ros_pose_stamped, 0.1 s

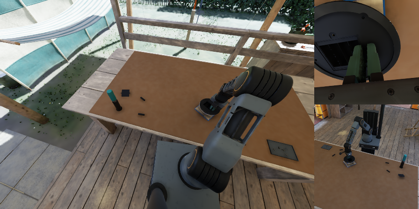R 480 -177 78, 0 0 -100, -70 -72 0, 7. Base. Head 8 56. Camera 10 176 736, 55 8 -83, 14 -99 0
pose: {position: {x: 0.4796, y: -0.1770, z: 0.0777}, orientation: {x: -0.926, y: 0.377, z: 0.002, w: 0.001}}
gripper: {position: 0.0070}
base: {forward: 0.0000, left: 0.0000, turn_left: 0.000}
head: {pan: 0.137, tilt: 0.977}

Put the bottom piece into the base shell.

pose: {position: {x: 0.4796, y: -0.1770, z: 0.0769}, orientation: {x: -0.926, y: 0.377, z: 0.001, w: 0.001}}
gripper: {position: 0.0240}
